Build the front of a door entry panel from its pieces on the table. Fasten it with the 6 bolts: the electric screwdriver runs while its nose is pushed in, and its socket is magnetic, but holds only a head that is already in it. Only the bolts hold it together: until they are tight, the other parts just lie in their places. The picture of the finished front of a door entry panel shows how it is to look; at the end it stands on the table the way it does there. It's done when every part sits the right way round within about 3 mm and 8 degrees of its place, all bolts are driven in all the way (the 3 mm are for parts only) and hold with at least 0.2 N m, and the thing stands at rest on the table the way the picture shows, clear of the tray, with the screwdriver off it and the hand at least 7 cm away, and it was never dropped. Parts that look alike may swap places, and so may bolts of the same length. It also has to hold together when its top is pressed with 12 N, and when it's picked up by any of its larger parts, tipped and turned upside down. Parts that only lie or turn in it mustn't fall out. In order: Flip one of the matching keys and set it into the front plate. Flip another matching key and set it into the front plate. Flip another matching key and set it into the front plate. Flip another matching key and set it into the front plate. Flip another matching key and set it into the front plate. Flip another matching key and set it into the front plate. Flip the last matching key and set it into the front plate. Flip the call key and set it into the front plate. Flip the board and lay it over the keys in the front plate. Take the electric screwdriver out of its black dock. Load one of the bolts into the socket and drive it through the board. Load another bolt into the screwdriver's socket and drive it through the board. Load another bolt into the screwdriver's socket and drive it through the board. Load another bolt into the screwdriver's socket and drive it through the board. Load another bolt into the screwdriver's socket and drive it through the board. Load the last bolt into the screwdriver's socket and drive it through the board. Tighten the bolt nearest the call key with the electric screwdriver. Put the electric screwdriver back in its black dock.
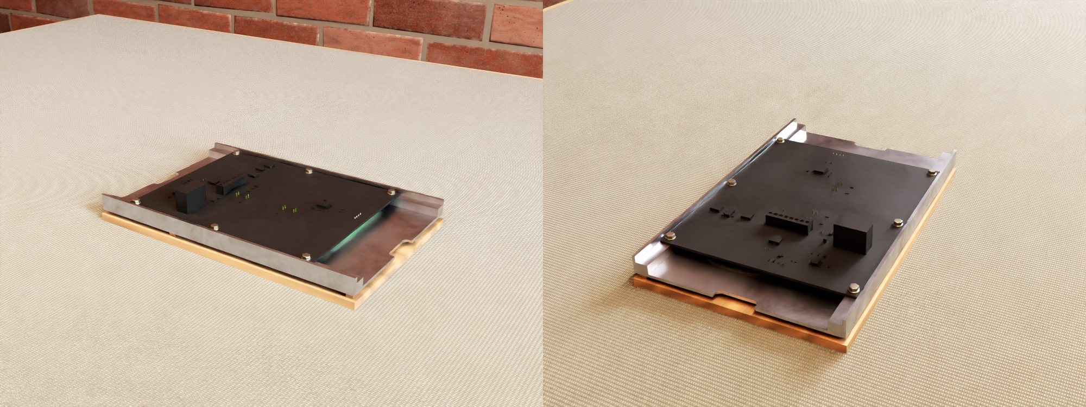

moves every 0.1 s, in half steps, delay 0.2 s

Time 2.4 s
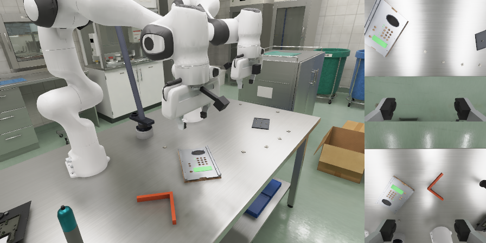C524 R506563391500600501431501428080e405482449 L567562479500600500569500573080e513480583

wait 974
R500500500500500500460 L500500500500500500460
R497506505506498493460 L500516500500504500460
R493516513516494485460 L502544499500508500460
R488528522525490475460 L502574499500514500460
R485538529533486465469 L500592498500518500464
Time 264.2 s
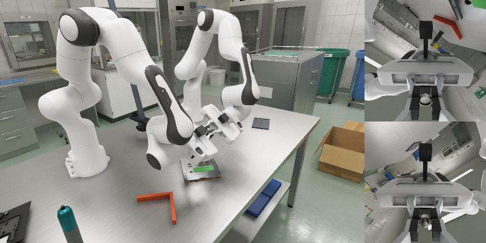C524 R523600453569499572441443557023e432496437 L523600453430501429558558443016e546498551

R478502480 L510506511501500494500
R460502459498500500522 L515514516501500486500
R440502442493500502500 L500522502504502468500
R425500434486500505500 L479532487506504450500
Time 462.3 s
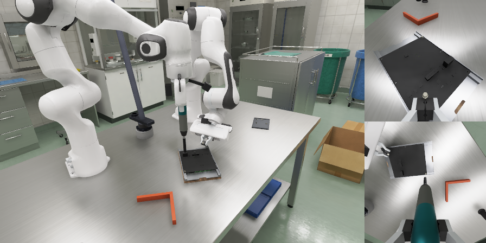C524 R497566436501600501501501400031e386480464 L522630475454554429416500555002e530493548

R590470534500502500500 L581462462481500512500
R596488538500502500500 L579462462481500512500
R599496541500502498500 L577464463481498512500e528516494
R600498539500504498500 L567470469483498510500
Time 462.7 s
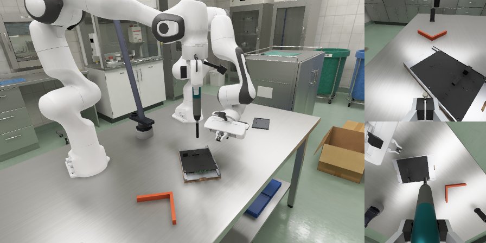C524 R513555441499600501499501400031e397480460 L539621468449540424417500556002e537494550

R597498540 L554474474486500507500
R595500540500502498500 L538482480490500506500
R594504537 L526488488495498505500
R583506532500502498500 L512496493
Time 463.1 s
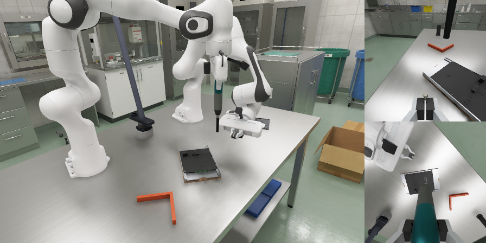C524 R534554450499600501497501400031e416485454 L553614461447527420417500556002e543498549

R568504527 L503498497498500500500
R547500520
R528500511
R513500505 L500500500
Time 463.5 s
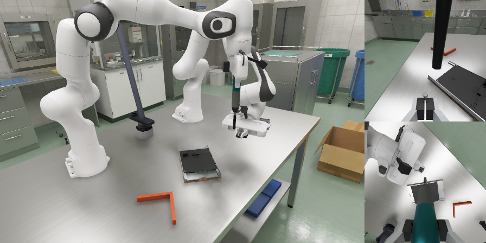C524 R552555457499600501496501400031e433493452 L556613459446524419417500555002e544499549

hold
R500498500
hold
hold
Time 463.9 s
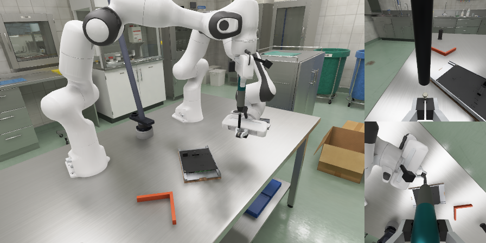C524 R556556458500600501496501400031e436496452 L557613459446524419417500555002e544499549

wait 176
R500502500
R498516500
R496528499
R496526499
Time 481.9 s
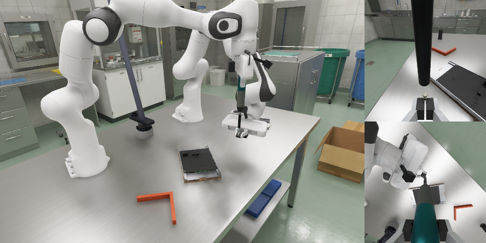C524 R556556458500600501496501400031e436496452 L556613459446524419417500555002e544499549

R498516500
R500508502
R500506500
R502504500
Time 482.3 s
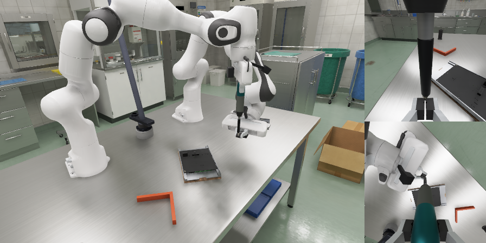C524 R555561458500600501496501400031e436496452 L556613459446524419417500555002e544499549

R502502499 L500498500
Re502500509
R500500502500502500500
R499500504500506500500
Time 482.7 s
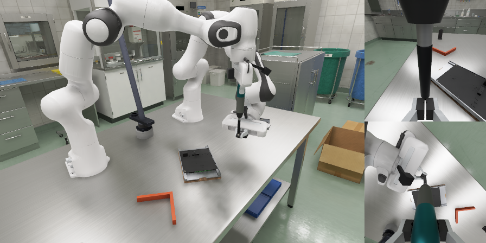C524 R555562458500600501496501400031e436496451 L556613459446524419417500555002e544499549

R497500503500508500500
R496502499500512500500
R499502498500516500500
R501500496501516502500
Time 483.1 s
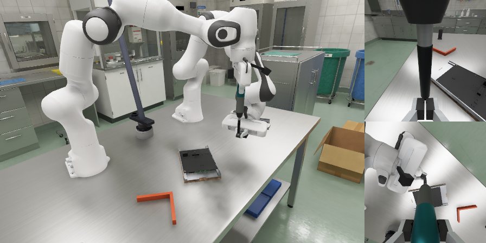C524 R555562459500600501491501400031e436496453 L556613459446524419417500555002e544499549

R503498497500510502500
R502500499500498500500
R501500502498488500500
R501500502500484500500
